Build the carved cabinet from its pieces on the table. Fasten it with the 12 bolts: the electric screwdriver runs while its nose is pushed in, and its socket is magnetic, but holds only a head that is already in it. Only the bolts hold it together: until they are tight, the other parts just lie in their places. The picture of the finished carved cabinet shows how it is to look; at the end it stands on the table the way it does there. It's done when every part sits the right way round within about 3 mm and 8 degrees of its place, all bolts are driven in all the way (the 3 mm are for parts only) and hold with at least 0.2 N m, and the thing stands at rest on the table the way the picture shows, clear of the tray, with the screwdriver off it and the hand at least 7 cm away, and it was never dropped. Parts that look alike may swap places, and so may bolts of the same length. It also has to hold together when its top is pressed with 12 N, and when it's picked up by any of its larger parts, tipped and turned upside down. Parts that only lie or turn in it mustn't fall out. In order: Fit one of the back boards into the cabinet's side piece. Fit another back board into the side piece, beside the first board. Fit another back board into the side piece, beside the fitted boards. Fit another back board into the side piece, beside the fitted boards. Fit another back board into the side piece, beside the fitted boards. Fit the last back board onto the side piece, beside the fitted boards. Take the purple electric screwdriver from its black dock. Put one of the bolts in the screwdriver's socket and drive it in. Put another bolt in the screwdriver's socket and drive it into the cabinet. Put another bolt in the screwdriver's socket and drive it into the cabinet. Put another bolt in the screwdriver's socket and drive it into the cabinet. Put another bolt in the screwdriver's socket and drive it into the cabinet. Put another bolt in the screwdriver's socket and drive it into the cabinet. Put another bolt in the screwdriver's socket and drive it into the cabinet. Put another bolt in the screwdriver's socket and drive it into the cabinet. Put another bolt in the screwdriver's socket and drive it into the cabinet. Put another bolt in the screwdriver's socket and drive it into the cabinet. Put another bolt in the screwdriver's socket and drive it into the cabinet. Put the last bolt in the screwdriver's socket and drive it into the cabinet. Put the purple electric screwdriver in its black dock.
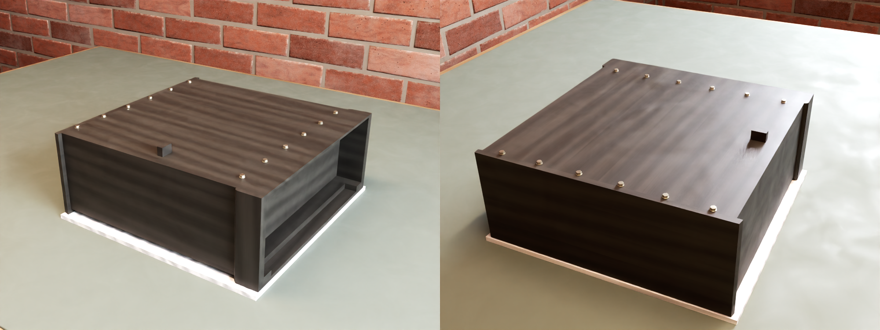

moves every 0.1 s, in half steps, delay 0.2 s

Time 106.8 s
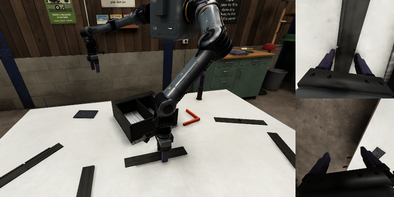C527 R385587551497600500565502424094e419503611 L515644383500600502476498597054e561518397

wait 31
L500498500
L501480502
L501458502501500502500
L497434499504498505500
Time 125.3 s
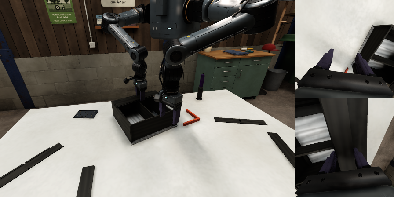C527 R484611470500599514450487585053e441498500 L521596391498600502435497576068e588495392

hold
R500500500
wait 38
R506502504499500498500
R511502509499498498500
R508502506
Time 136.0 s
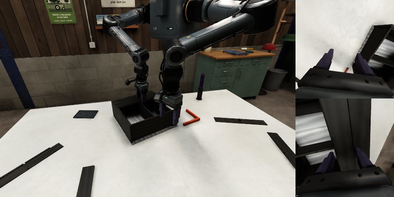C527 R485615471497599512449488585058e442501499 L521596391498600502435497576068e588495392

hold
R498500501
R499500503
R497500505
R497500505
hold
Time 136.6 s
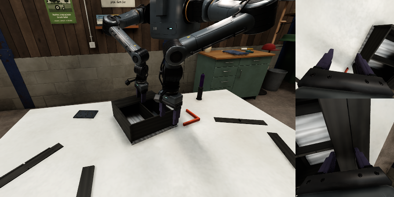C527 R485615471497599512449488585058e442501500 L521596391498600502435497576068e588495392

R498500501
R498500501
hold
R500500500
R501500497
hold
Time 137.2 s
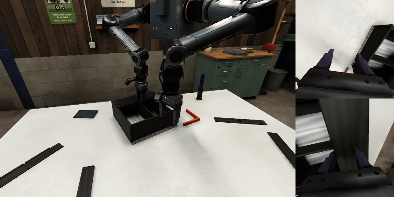C527 R484615472497599512449488585058e441501500 L521596391498600502435497576068e588495392

R501500497
hold
hold
hold
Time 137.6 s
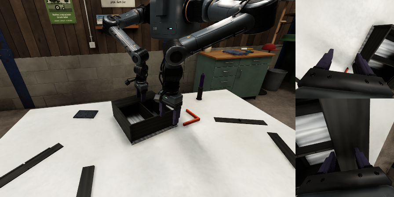C527 R484615471497599512449488585058e442501500 L521596391498600502435497576068e588495392

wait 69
R500494500500500500510
R500476500
R494458506500502500500
R478448524500506500500
R460452545498512501500
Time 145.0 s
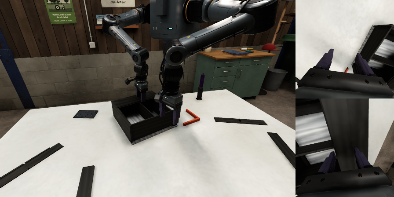C527 R484612471497599512449488585058e441500500 L522596391498600502435497576068e588495392

R446466560496524501500 L499500503
R435480572496532501500
R432488577494534502500
R430492575494534502500
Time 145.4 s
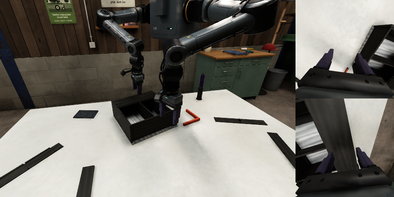C527 R476602480498599510459490591068e429493509 L521596391498600502435497576068e588495392

R432494575496534501500e442484599
R432494577496534501500 Le498500501
R432496577494534500500
R433496579496534499500
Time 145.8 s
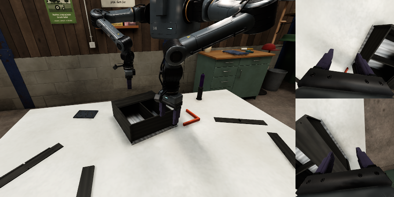C527 R460600497499600506484494599068e414490530 L521596391498600502435497576068e588495392

R432494575496534499500e474498635
R431494573496534499500 Le497500499
R434494576496534499500e501504645
R432494575496534499500e516514648
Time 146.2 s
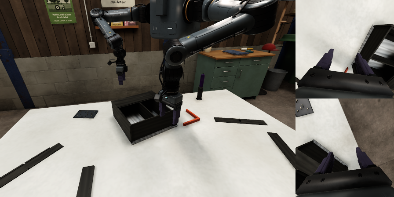C527 R445599514500600502511498599068e406489558 L521596391498600501435497576068e589496392

R433498579497534499500
R433496572496530499500
R441498563496522501500
R452498553500514500500
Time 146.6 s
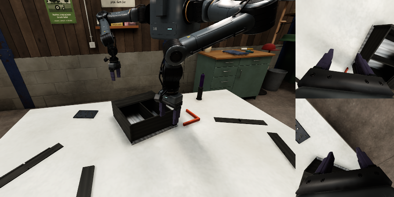C527 R431598529501600499534500594068e408489590 L521596391498600502435497576068e588495392

R464498537500508500500
R474498523
R489498512
hold
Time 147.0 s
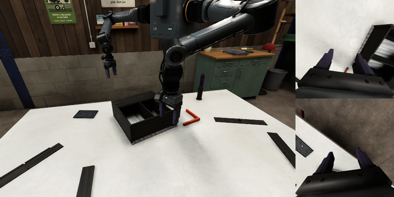C527 R418597543501600497548502588068e415489607 L521596391498600502435497576068e588495392

R500500500
hold
B499500500
B494504502
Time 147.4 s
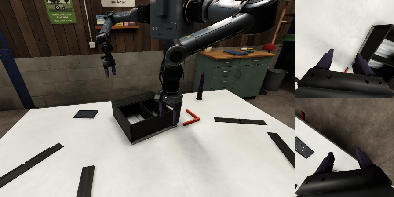C527 R417597544501600497548502588068e416489609 L521596391498600502435497576068e588495392

B483511507
B471518511
B461524515
B454528517
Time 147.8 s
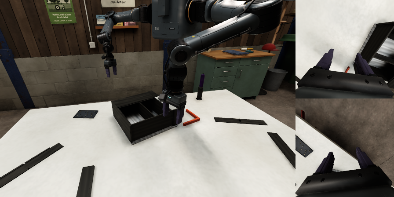C527 R421596543501600497547503588068e419489608 L528596392498600501434497575068e593495393

B450530519
B450530519
B454529518
B460525515
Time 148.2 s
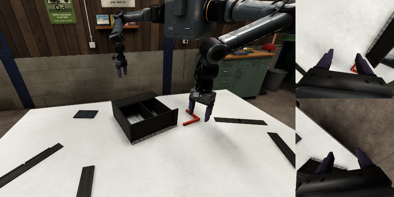C527 R442597542501600497543502590068e437489606 L556596395498600501431498572068e623495401

B469519512
B480512508
B492505503
hold
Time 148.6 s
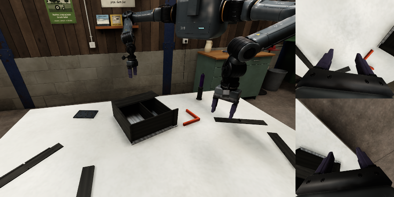C527 R464597541501600497538502592068e455489605 L585596400498600501427498569068e650495409

hold
hold
hold
hold
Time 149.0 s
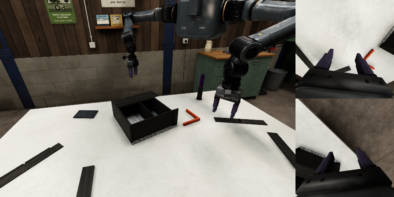C527 R465597541501600497538502592068e457489605 L586596401498600501427497568068e653495410

hold
hold
hold
hold
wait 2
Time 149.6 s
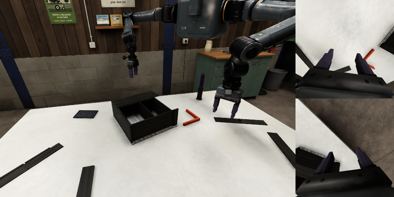C527 R465597541501600497538502592068e457489605 L587596401498600501427497568068e653495410

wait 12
L500500500500500500504
L511504496
L527512493
L548522486500496500500
L563530482500492500500
L575534478500486500500
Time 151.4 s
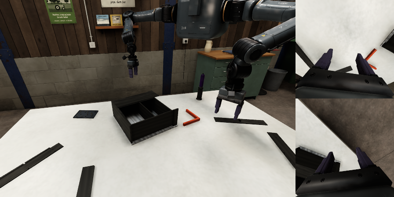C527 R465597541501600497538502592068e457489605 L589597400498600501427497568073e655496410

L584538475500482500500
L588540474500482500500
L591540475500482500500
L591538475500480500500
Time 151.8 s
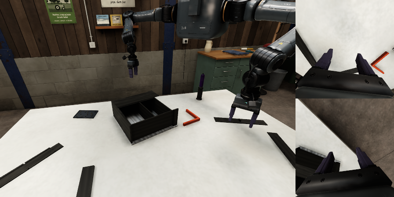C527 R465597541501600497538502592068e457489605 L606605395498600501420497561072e665496415

L591538475500480500500
L586540474500480500500
L584540475498480501500
L585540477498482501500
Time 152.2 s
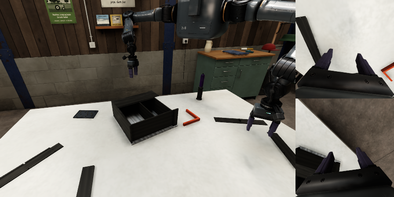C527 R465597541501600497538502592068e457489605 L628615389498600501411497546072e674496420

L589540475500482500500
L586542474500480500500
L584546473500480500500
L579548477500482500500
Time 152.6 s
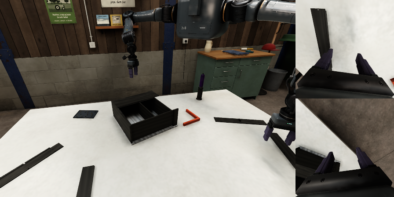C527 R465597541501600497538502592068e457489605 L648624383497600501405497533072e677497422

L573550478499486498500e479528492
L556548484497490499500
L532540490498494501500
L518532496
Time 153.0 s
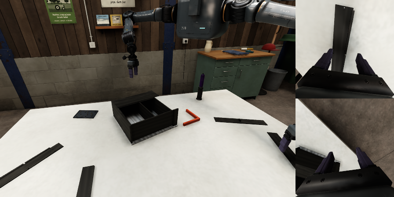C527 R465597541501600497538502592068e457489605 L665635378498600501402498521072e674503421

L505524496
L500518500
L500512500
L500510500
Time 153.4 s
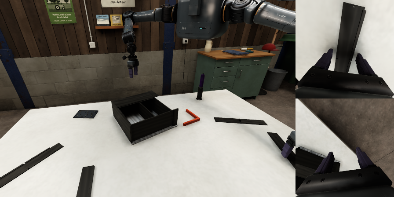C527 R465597541501600497538502592068e457489605 L668642377497600501402497519072e670509420

L497508499
L499506498
L500506500
hold
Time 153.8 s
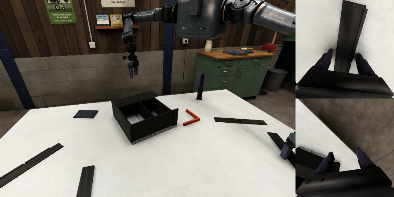C527 R465597541501600497538502592068e457489605 L668644377497600501402497519072e668511420

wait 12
L498502501500500500470
hold
hold
hold
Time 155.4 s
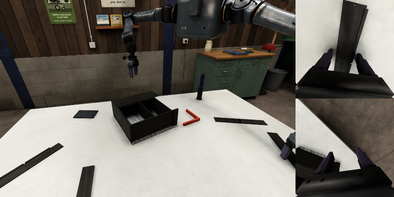C527 R465597541501600497538502592068e457489605 L668644377498600501402498519072e668512420

hold
hold
hold
hold
hold
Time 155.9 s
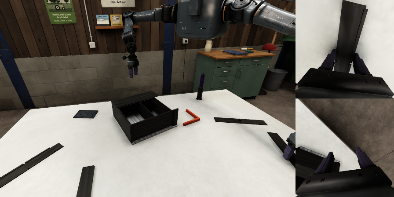C527 R465597541501600497538502592068e457489605 L668644377498600500402498519053e668512420

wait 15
L498496501
L498478501
L497456503500500500500
L483438507503500501500
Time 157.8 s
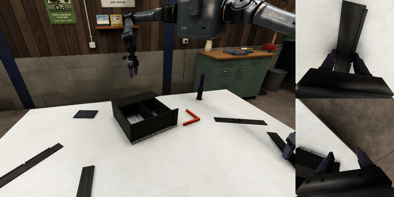C527 R465597541501600497538502592068e457489605 L668644378497600501402497519053e668511420

L464432518506502504500
L438440530509506510500
L420450539513506515500
L411458544516508518500
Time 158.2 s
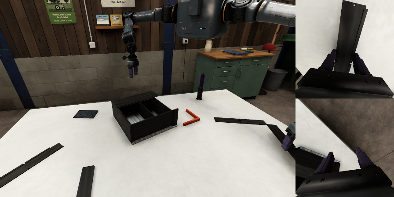C527 R465597541501600497538502592068e457489605 L661630380495600503402495520053e675501422

L408464547518510522500
L404468548518510524500
L404468548521510525500
L403466546521510525500
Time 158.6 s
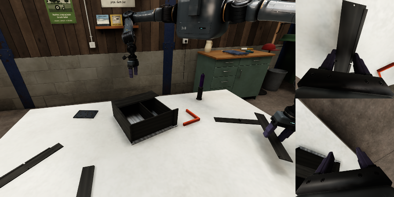C527 R465597541501600497538502592068e457489605 L642621390481597515406478525053e679496423

L403466544519510525500e486498490
L405464545517510526500
R503498495500500500504 L405462545517508526500
R512494479497498499500 L408464547517508526500
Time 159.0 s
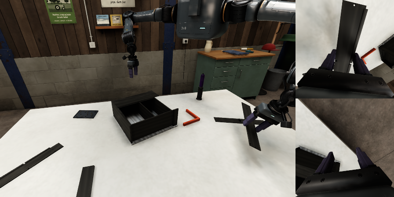C527 R465597541501600497538502592068e457489605 L620613400465589530414457528053e676496422

R521490462494492494500 L405464545517510526500
R530484444485484486500 L407464545517508526500
R537480431476476478500 L405464545515508527500
R542480430469468474500e500496500 L406462547515508527500
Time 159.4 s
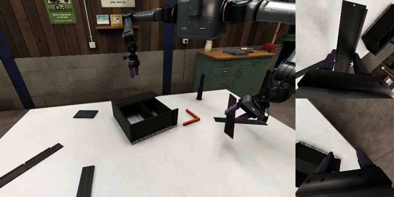C527 R469595535505600493534505594071e456489602 L599604410451576544427437526053e673497420

R542478428464464474500 L407462545515506527500
R541476426460464475500 L409462542514506529500
R542476428457466476500 L409464544514506529500
R540474430453468477500 L407464543513504527500e465522488
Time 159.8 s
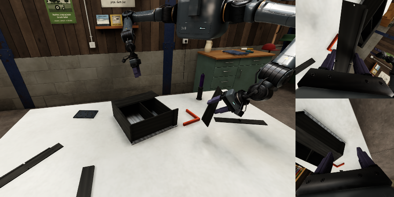C527 R478590519528593474513523596072e456488602 L578596420440559554443421522053e668501417

R540474430451470480500 L407462543513504527500
R540472428450472483500 L409458542514504529500
R540472430448474483500 L412460539514504529500
R540472430447476486500 L410460540514502529500
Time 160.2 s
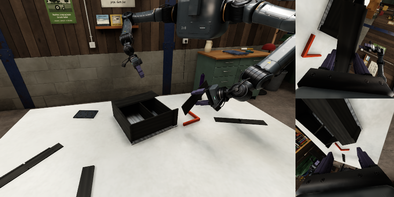C527 R488584503550574454496554584072e455491601 L557588430432539562462409516053e660506415

R539472431445478486500 L409460542514502529500
R537470431443482487500 L410462542513502527500
R537470433444486489500e497540457 L410462542511500526500
R537470433442488489500 L410464542510498524500
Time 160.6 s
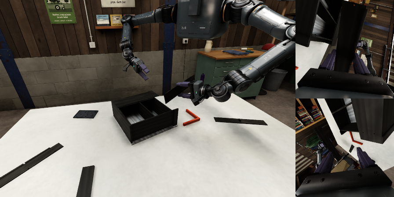C527 R496578489565549442491580559072e454497594 L539580438428519566481402507053e651515414

R535472434444492491500 L414468539508500518500
R535474438456496493500 L423472535506500511500
R530476444467498496500 L438476529502498508500
R522484457482500497500 L456484521
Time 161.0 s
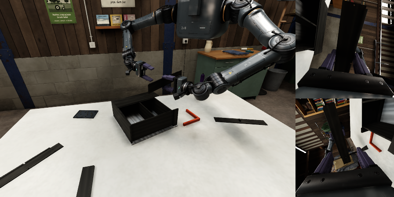C527 R505570473574514435495599515072e454507584 L517571448426499568500400500053e638525416

R514492472493500498500 L473490513e476500497
R506494486 L487494506
hold
hold
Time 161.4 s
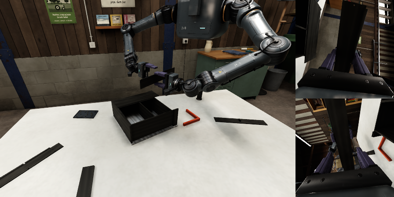C527 R510567465575505434497600503072e455513577 L508568452426497567503400499053e630528416

hold
hold
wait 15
R508500493
R518502486
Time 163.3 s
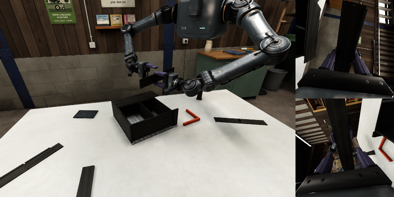C527 R510567465575505434497600504072e455514576 L508568452426497567502400499053e630528416

R525502479
R526500477
R523500480
R517500486e501502483
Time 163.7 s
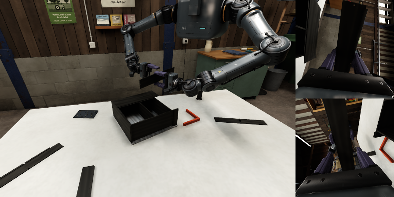C527 R513567462575505434497600503072e456515574 L508568452426497567502400499053e630528416

R508502493
hold
hold
hold
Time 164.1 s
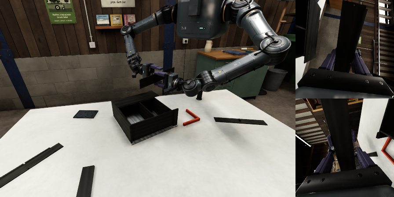C527 R517567459575505434497600503072e456516570 L508568452426498567502400499053e630528416

hold
R500498500500500500470
hold
R500500500
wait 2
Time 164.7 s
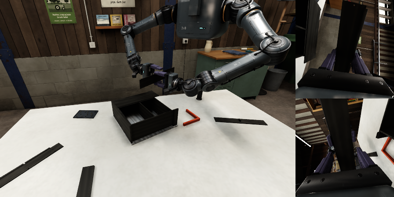C527 R517567459575505434497600503072e456516570 L508568452426497567502400499053e630528416

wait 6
L500500500500500500515
hold
hold
hold
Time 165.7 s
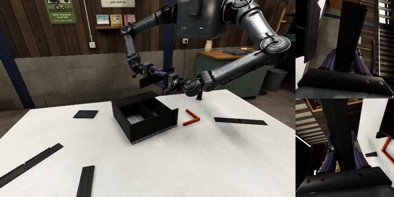C527 R517567459575505434497600504053e456516570 L508568452426498567502400499053e630528416

hold
hold
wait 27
R491512499505500503500 L511500490
R482528497513500508500 L527502474
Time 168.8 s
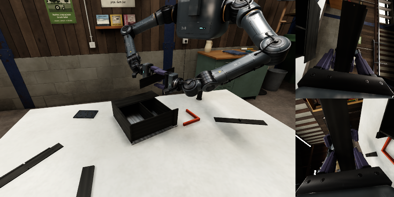C527 R517567459575505434497600504053e456516570 L508568452426498567502400499068e630528416

R479534494522498516500 L545502458499500498500
R479534494533498523500 L559504447494500494500
R478538497541500529500 L569514440481502481500
R477540499541500531500 L573524439471502468500
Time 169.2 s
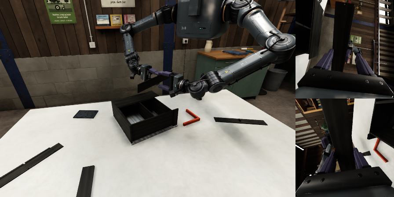C527 R513573458575520436488598516053e455513568 L516568445426499567501400500068e635526415

R475540502542500533500e493442452 L575532440462500460500
R473538502544502532500 L579538445458500455500
R471538501544504532500 L579538445458500455500
R472540503543504535500 L579540445458502455500
